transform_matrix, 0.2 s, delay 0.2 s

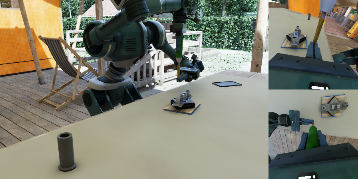R 347 52 254, 1 0 -100, 36 -93 0, 32. L 350 63 93, 4 -98 -19, -100 -4 0, 3. Base. Camera 1005 -1003 379, -65 71 -26, 74 67 -1
right matrix: 0.932 0.362 0.009 0.347 0.362 -0.932 0.005 0.052 0.010 -0.001 -1.000 0.254; gripper: 0.032
left matrix: 0.009 -0.999 0.041 0.350 -0.189 -0.042 -0.981 0.063 0.982 0.001 -0.189 0.093; gripper: 0.003
base: 0.000 0.000 0.000

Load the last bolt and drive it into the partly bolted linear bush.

right matrix: 1.000 0.007 0.009 0.346 0.007 -1.000 -0.003 0.053 0.009 0.003 -1.000 0.253; gripper: 0.000
left matrix: 0.008 -0.999 0.042 0.350 -0.184 -0.043 -0.982 0.063 0.983 0.001 -0.184 0.095; gripper: 0.000
